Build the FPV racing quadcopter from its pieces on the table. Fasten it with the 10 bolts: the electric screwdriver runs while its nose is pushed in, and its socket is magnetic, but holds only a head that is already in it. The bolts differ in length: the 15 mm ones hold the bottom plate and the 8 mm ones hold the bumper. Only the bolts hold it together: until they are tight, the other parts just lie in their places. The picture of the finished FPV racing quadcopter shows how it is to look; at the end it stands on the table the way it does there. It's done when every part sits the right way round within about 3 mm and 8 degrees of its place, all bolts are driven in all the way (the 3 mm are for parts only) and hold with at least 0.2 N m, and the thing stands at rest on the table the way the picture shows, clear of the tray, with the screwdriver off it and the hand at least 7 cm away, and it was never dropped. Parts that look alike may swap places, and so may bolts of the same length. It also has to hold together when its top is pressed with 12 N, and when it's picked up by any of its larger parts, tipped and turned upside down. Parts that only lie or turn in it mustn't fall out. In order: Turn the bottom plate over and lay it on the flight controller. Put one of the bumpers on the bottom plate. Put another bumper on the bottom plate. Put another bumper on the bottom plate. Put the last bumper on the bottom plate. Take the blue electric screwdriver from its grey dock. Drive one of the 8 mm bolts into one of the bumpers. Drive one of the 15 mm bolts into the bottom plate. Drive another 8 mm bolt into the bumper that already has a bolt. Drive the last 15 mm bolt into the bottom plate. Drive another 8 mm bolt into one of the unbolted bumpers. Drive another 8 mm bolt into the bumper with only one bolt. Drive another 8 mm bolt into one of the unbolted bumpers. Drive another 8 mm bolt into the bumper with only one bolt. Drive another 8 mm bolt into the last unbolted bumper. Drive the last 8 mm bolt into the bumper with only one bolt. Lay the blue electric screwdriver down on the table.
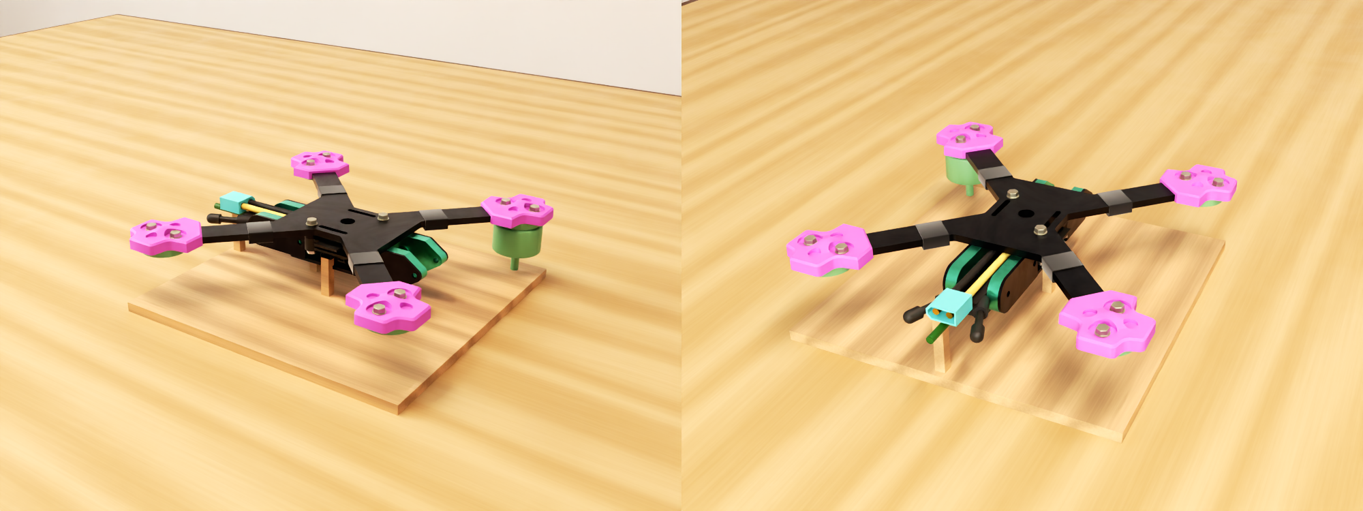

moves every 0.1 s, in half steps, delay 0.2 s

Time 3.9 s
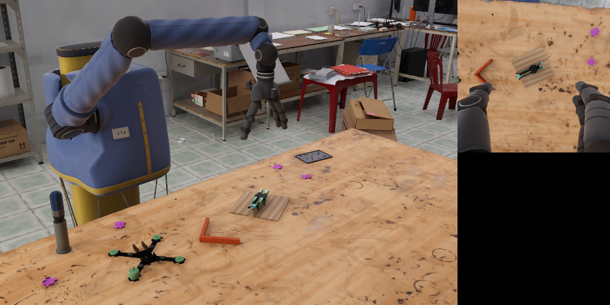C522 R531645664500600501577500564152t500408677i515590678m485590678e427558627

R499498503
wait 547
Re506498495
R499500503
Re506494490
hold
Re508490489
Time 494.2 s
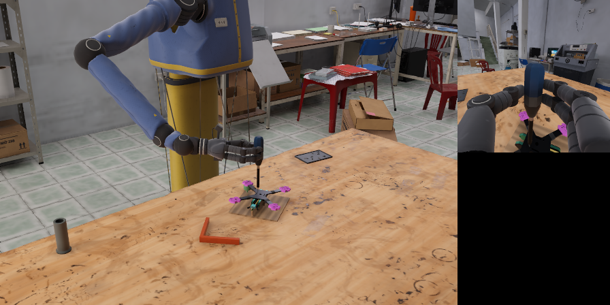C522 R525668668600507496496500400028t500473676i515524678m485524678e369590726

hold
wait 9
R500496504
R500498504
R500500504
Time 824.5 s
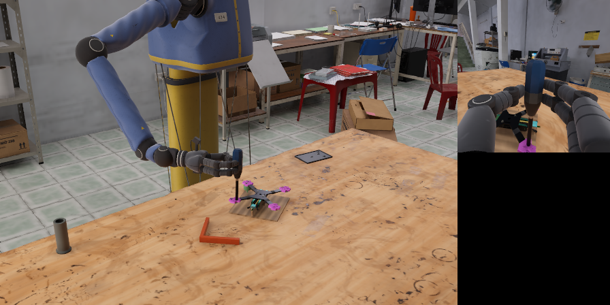C522 R505674652597501475475498403028t500474676i515524677m485524678e370589727

hold
R500506504
hold
hold
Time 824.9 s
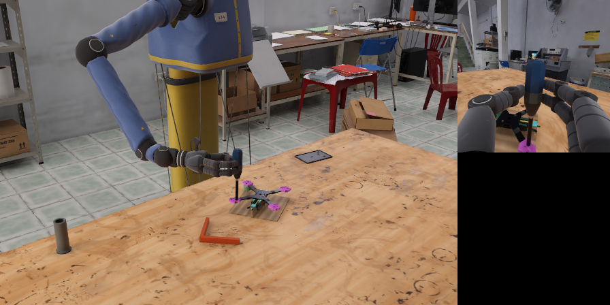C522 R505674652597501475475498403028t500474676i515524677m485524678e370589727

R499506503t500521492i500478491m500480492
Rm500481493
Ri500479492
Rt500523491i500480493
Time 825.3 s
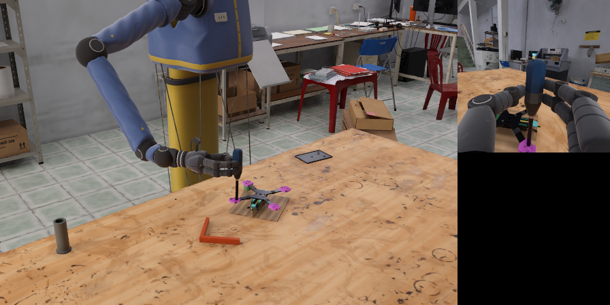C522 R505675652597501475475498403028t500474676i515525678m485524678e370590727

hold
hold
hold
R504502503503500505500
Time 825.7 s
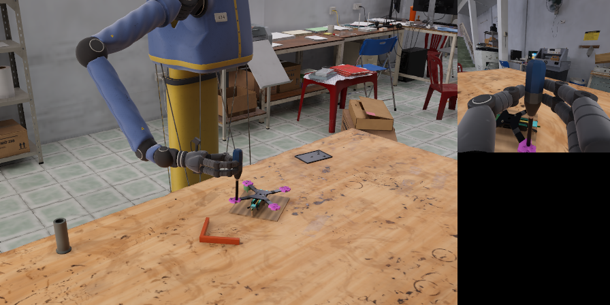C522 R505675652597501475475498403028t500474676i515525678m485524678e370590727

R512496501503500512500
R521494499505500520500
R531492496507500528500
R539494494509500533500
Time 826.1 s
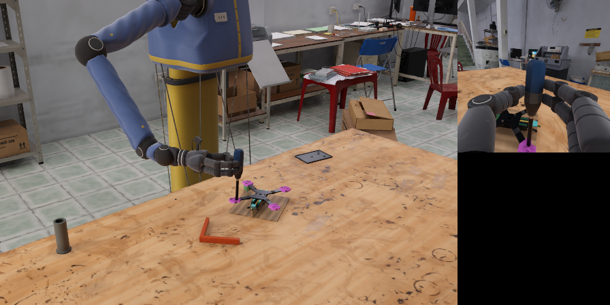C522 R507674651597506475475498403028t500474676i515525678m485524678e369585726

R542496491511500537500
R543498493509500538500
R542498495508500536500
R536494496508500530500
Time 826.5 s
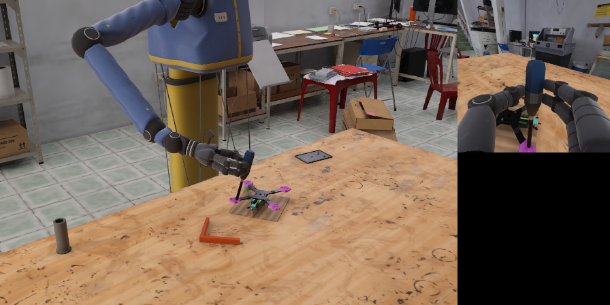C522 R516675649591533476475499403028t500475676i515525678m485524678e369577725

R528486493506500522500
R522472496503500512500
R517460498
R512466501
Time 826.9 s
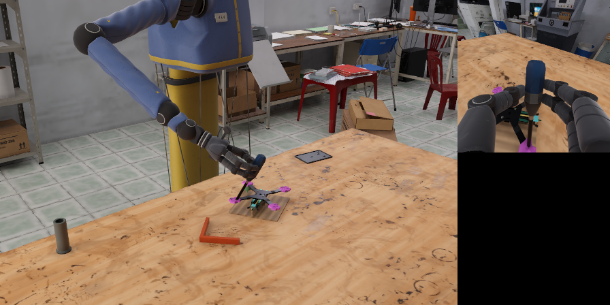C522 R522674647585548477475499403028t500474676i515525678m485524678e371575722

hold
hold
hold
hold
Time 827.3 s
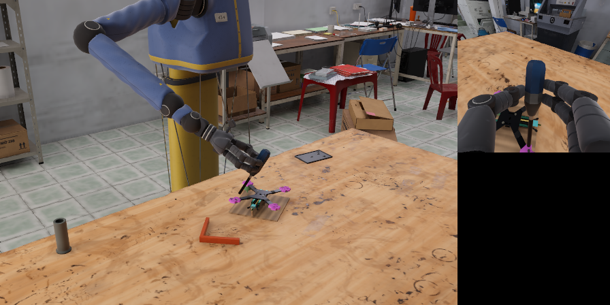C522 R524670647585548478475499403028t500474676i515525678m485524678e371574722

hold
R499494503
hold
hold
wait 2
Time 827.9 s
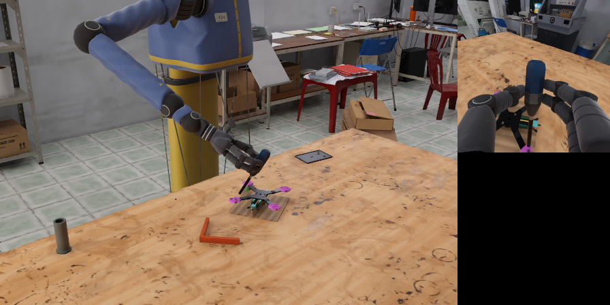C522 R524670647585548478475499403028t500474676i515525678m485524678e371574722

hold
hold
hold
hold
hold
hold
hold
Ri500479492
hold
hold
hold
hold
Rt500522491
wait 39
Rt500522492
hold
hold
hold
hold
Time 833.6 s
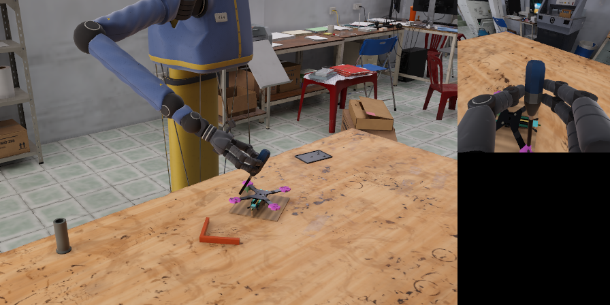C522 R524670647585548478475499403028t500474676i515524677m485524678e371574722

hold
hold
hold
hold
hold
hold
hold
hold
hold
Ri500480493
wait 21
R500490504
R503478505
R509470514
R521474530
R537482549500496504500e512496492
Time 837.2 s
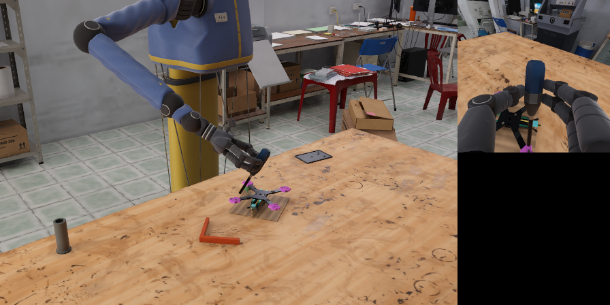C522 R524667647585548477475499403028t500474676i515524677m485524678e371573723

R551490564503494510500
R563496576502492514500
R562506583503490516500
R560506584503490516500e541506478
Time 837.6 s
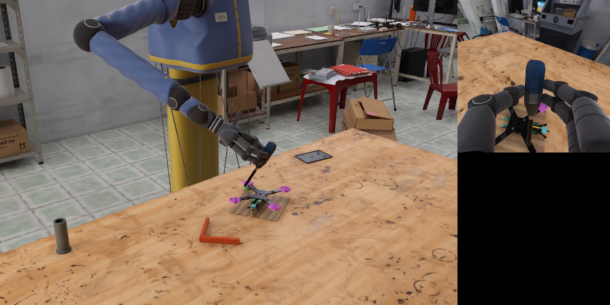C522 R533666657583552480478499403028t500474676i515524677m485524678e374572720

R558508583503490516500t500523491
R559510585503488516500
R560510587502488517500e554508474
R559508585502490517500
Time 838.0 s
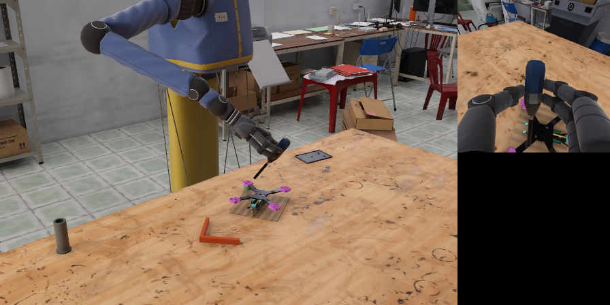C522 R547669677577563488486499401028t500474676i515524677m485524678e383574716

R558504583502490517500
R557504581502490517500e567506474
R558502579501490515500
R560504578499490516500
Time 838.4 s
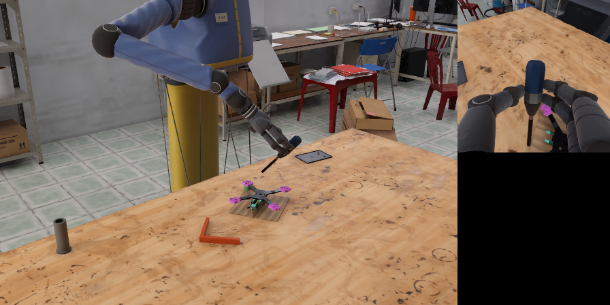C522 R559672694569572494493499400028t500474676i515524677m485524678e396576710

R561506580500490518500e592508474
R563504581501490515500
R563508581501490511500e582534487
R563508581500490504500e572550497
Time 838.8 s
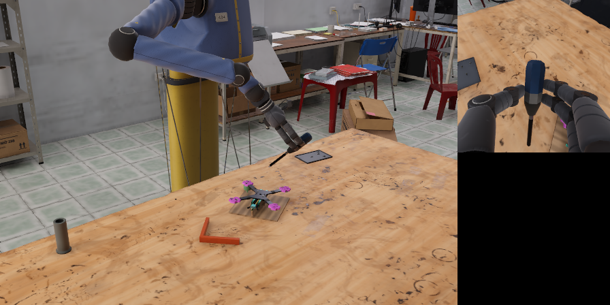C522 R570674708562579498499498400028t500474676i515524677m485524678e414578705

R560510582499488503500
R558508583498488501500
R555510587500490500500
R555508587500490500500e561540506
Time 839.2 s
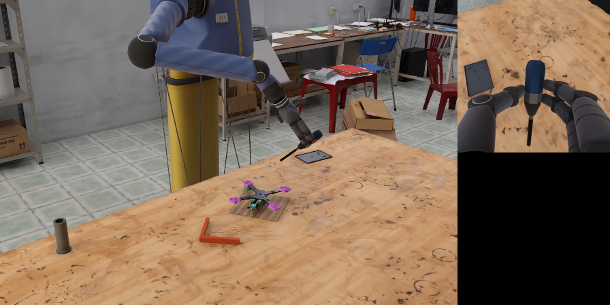C522 R585677727559581503509498400028t500474676i515524677m485524678e429586704

R556506584500490500500
R556506584500490500500
R555510582500488500500
R555512582500488500500
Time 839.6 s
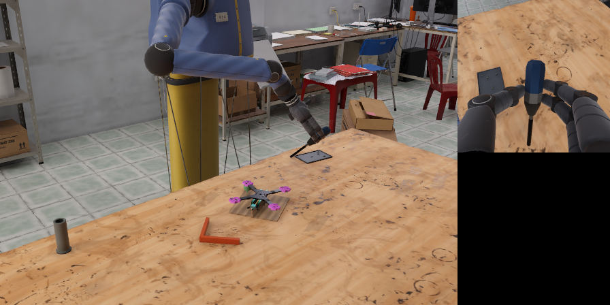C522 R597680744558581508516498401028t500474676i515524677m485524678e444594705

R557510581500490500500e574524511
R560508582499490498500
R558506583499490498500e576520515
R554508585500490500500
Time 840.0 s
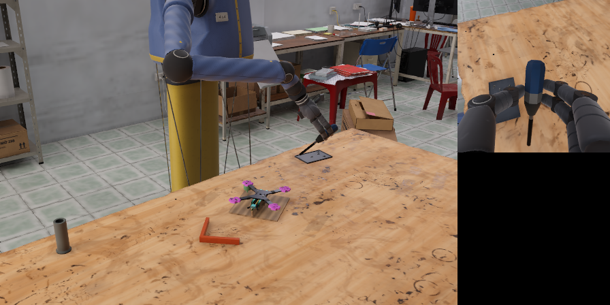C522 R608683759558581512523498403028t500474676i515524677m485524678e460599708

R555506582500490500500e577516521
R553510579500488500500
R549514574500490500500
R541518567500492500500e558522523
